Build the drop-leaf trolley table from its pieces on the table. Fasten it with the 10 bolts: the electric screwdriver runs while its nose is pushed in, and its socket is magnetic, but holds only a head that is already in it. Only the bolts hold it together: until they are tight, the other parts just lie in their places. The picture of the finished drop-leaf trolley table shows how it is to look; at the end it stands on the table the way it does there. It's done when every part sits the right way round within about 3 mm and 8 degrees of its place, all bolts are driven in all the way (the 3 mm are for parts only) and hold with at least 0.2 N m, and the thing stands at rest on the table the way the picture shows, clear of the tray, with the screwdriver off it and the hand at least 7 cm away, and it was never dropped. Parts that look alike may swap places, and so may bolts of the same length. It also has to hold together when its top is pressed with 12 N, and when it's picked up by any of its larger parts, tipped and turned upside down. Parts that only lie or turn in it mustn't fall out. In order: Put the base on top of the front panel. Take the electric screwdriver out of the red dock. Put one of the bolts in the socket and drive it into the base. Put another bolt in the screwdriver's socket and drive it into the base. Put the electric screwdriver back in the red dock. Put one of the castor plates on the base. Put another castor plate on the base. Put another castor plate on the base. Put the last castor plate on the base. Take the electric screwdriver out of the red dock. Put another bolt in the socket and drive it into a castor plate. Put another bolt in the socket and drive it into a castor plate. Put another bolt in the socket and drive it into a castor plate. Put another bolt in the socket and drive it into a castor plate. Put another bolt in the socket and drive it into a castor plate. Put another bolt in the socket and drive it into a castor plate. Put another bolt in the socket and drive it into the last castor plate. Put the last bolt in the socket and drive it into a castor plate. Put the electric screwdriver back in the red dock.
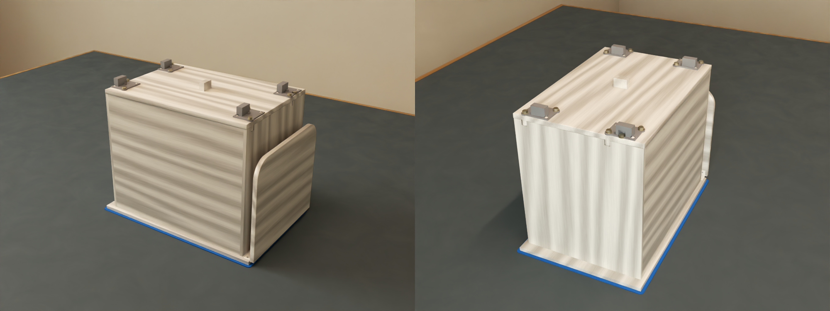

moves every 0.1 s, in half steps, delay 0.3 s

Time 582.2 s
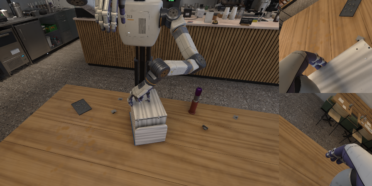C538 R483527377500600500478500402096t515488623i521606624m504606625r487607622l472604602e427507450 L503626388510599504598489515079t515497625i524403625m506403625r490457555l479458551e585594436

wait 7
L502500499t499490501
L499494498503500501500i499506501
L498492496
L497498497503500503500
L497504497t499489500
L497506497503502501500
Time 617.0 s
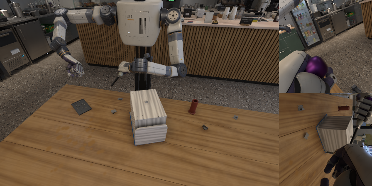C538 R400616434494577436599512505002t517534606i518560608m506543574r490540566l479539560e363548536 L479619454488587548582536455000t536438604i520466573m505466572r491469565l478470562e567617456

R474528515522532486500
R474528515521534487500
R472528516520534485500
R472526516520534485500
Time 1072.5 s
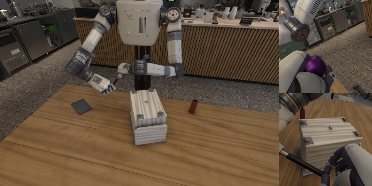C538 R459620407521590539588500453000t519541605i520554607m507545562r490543556l478542551e404597473 L477620451488587547582536456000t536435602i520465572m505466570r490468564l479469561e563617458

Rt502506496i500493495 Ll500490488
Rt502505497i500494496 Ll499490488
Rt501504498i500496497
Rt501503498i501497498
hold
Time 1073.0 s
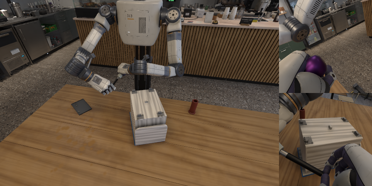C538 R459620407521590538588500453000t519541605i519553607m507545562r490543556l478542551e404597473 L477620451488587547582536456000t537435602i520465572m505466570r491468564l478469561e563617458

R499500498t500502499i500498499
R498500496m500500501
R496502495r500500501l500500501
R496502495m500500502r500499501
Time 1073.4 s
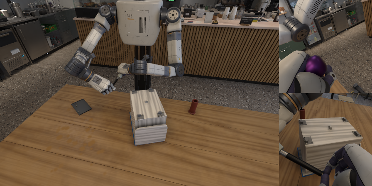C538 R459620407521590539588500453000t520541606i519554607m507545562r490543556l478542551e404597473 L477620451488587547582536456000t537435602i520465572m505466570r491468564l478469561e563617458

R496502495l501499501
R495502493m500499502r500499501l501499501
R497502493
Rr500500501 Lt497495498
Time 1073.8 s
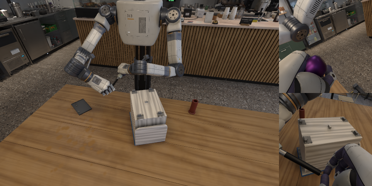C538 R459620406521590539588500453000t520541606i519554607m507545564r490543557l478542552e405596472 L477620451488587548582536456000t537435602i520465572m505466570r491468564l478469561e563617458

hold
Ri500498499
Rm500500501
Rl500500501 Lr499490492
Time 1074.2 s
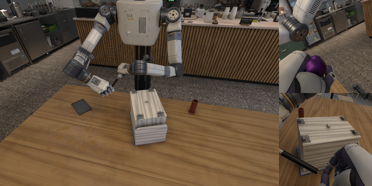C538 R458621405521590539588500453000t519542606i519553607m507544565r490542558l479541553e405596472 L477620451488587548582536456000t537435602i520465572m505466570r491468564l478469561e563617458

Rt499502499
hold
Lt497495496l500490488
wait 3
Rt500501500i500499500
Rt500499500i500501500
Rt500497500i500503500
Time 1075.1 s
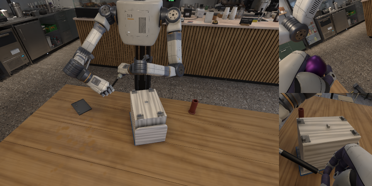C538 R458621405521590539588500453000t518542606i519553607m507544566r490542558l478541553e405596472 L477620451488587547582536456000t536434601i520465572m505466570r491468564l478469561e563617458

Rt500496500i500503500
Rt500497500
Rt500495500i499505500m500500503r500499503l500499502
Rm500500506r500499505l500499504 Lt498496498
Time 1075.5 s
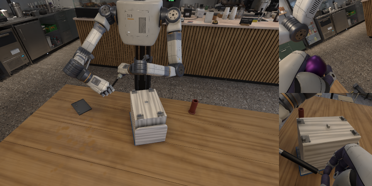C538 R458621405521590539588500453000t518539606i519555607m507544566r490542558l478541553e405596472 L477620451488587548583536456000t536434601i520465572m505466570r491468564l478469561e563617458

Rt499496501i499504501
Rm500500502r500499504l501499504
Rm500500502r500499503
R499502498r500500502
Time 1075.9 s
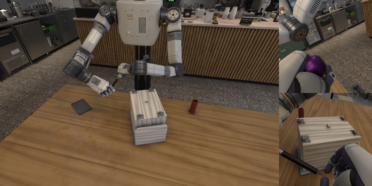C538 R458621405521590539588500453002t518535606i518560607m507544571r490541563l478540557e405596472 L477620451488587548583536456000t536434601i520465572m505466570r491468564l478469561e563617458

R497502497m500500502r500500501 L501498502
R493498490m500500502 L505496513
R490494482 L513492525
R492490482497500499500 L514488522504498498500
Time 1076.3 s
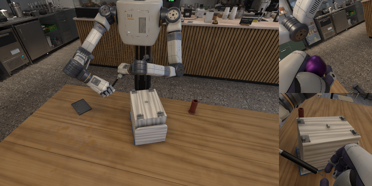C538 R458621404521590539588500453004t517533607i518561608m507544573r490540565l479539559e405596471 L477620451488587548583536456000t537435601i520465572m505466570r491468564l478469561e563617458

R495490487495500498500 L513486510510494498500
R495488493491502499500 L512480497519490498500t497495498
R495488498487504499500 L509474490525488498500
R500486504482506499500 L509466485531486496500
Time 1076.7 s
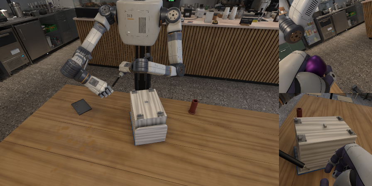C538 R456619401521590537588499453004t517533607i518561608m507543574r490540566l479539559e406594469 L480618454488586550584536459000t537435601i520465572m505466570r491468564l478469561e565618460

R502486510479506496500 L509460481534484494500
R504484515474508496500 L510454478534484494500r499490491
R508486523472508497500 L509450475534484494500
R512486532472508497500 L508448473533484495500
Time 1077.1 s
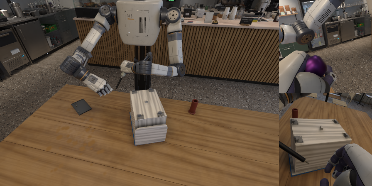C538 R456617401523594526586492450004t517533607i518561608m507543574r490540566l479539559e403596474 L482611452484574566588541475000t536435602i520465572m505466570r491468564l478469561e566618461

R515484541472508497500 L507446471533484497500
R520484552474508496500 L508448473533484497500r499490492
R523486560474508496500 L508448473534484494500
R525490559477506497500 L510450472534484494500
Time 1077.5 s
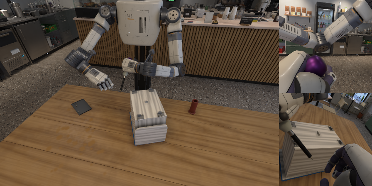C538 R458614406526596506583480448004t517533607i518561608m507543574r490540566l479539559e398602485 L483601448478557579591541496000t536435602i520465572m505466570r491468563l478469561e566617460

R525490554481506497500 L512454471535484496500t498495497
R522492547486504497500 L513456470535484496500
R519494540488502498500 L514454468533484495500
R515496530491502499500 L516450465533484495500
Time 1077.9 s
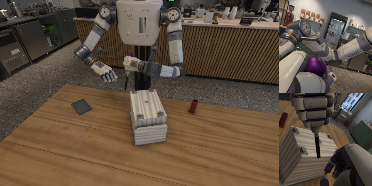C538 R463611417528595489580470448004t517533607i518561608m507543574r490540566l479539559e395606499 L485590442470536588592536516000t536435602i520465572m505466570r491468563l478469561e567617459

R511496521493502499500 L517450462534484494500
R505498513 L517454462534484494500
R502500506 L516458465533484495500
L513468470533486495500m501490485
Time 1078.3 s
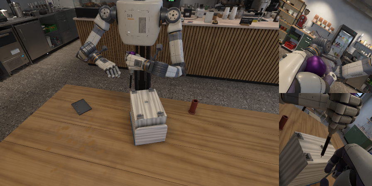C538 R466610423529594481579466449004t517533607i518561608m507543574r490540566l479539559e395608506 L487579435461515591590527534000t537435602i520465572m505466570r491468563l478469561e570617459

L511476480531486496500r498490492
L506490489523488497500
L503502497516492497500
L500522500508496499500m501489486
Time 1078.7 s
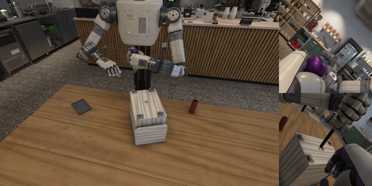C538 R467610424529594481579465449004t517533607i518561608m507543574r490540566l479539559e395608507 L490572429452496588587514548000t537435602i520465572m505466570r491468563l478469561e573617460

L500538500
L500542500r499490492
L499536503
L499522503
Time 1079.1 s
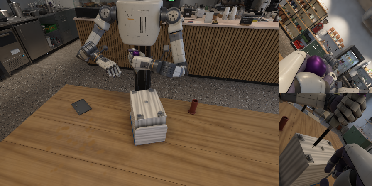C538 R467610424529594481579465449004t517533607i518561608m507543574r490540566l479539559e395608507 L490575428448490585585509553000t537435602i520465572m505466570r490468563l478469561e574618464

hold
Lt497494496
hold
hold
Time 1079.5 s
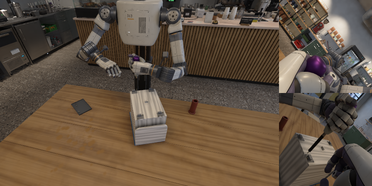C538 R467610424529594481579465449004t517533607i518561608m507543574r490540566l479539559e395608507 L490580429449490585585509552000t537435602i520465572m505466570r491468563l478469561e574619466

Lm502489486
Lt497495497
hold
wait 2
L500500500
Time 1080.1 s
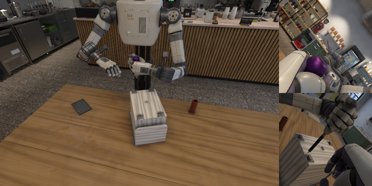C538 R467610424529594481579465449004t517533607i518561608m507543574r490540566l479539559e395608507 L490580429449490585585509552000t536434601i520465572m506466570r491468563l478469561e574619466

L500504500
L499508503m501489487r499490493
L499508503t498495498
L501508502
L502506499
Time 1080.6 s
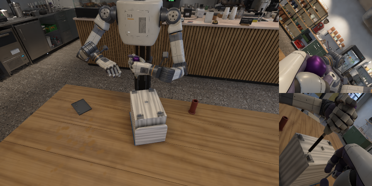C538 R467610424529594481579465449004t517533607i518561608m507543574r490540566l479539559e395608507 L490581429448490585585509552000t536434601i520465572m506466570r491468563l478469561e574619466

L503504497
L501504497t497495497r499490492l499490488
L498502501
L495502504
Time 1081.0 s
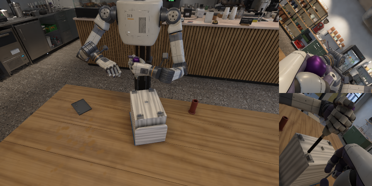C538 R467610424529594481579465449004t517533607i518561608m507543574r490540566l479539559e395608507 L490582429449490585585510552000t537435602i520465572m505466570r491468564l478469561e574619467

L495500504
L496500502502500499500
L497500499
L501500497
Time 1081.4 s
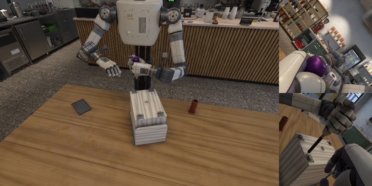C538 R467610424529594481579465449004t517533607i518561608m507543574r490540566l479539559e395608507 L489582429448491585585509552000t537435602i520465572m505466570r491468564l478469561e574619467

L503500497
L505500496
L505500496
L506500498
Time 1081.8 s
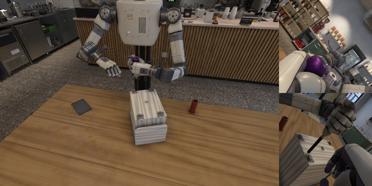C538 R467610424529594481579465449004t517533607i518561608m507543574r490540566l479539559e395608507 L489582429448490585585509552000t537435602i520465572m505466570r491468564l478469561e574619466

L504500500l500489488
L500500504
L496500506
L494500507
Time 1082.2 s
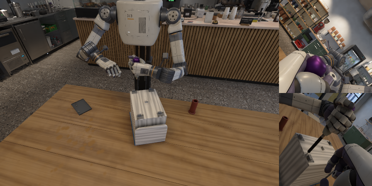C538 R467610424529594481579465449004t517533607i518561608m507543574r490540566l479539559e395608507 L490582428448490585585509552000t537435602i520465572m505466570r491468564l478469561e574619467

L495500504
L498500501
L500500496
Ll499490488
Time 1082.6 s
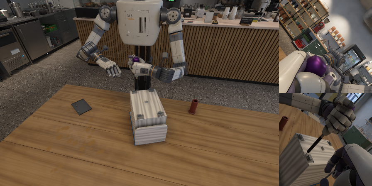C538 R467610424529594481579465449004t517533607i518561608m507543574r490540566l479539559e395608507 L489582430448491585585509552000t537435602i520465572m505466570r491468564l479469561e574620467

hold
L502500499
hold
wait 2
Lm502489486r498490492
